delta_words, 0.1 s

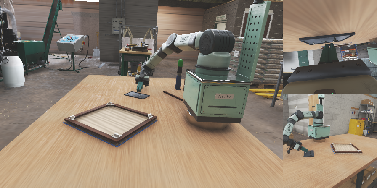R 3 359 1281, -23 54 -81, 96 0 -27, 5. Camera 396, 2 29 96, 100 -5 0

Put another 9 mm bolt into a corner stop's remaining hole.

R left 8 up 18 near 16 tipaway 2 ccw 2 tipright 1 close 5
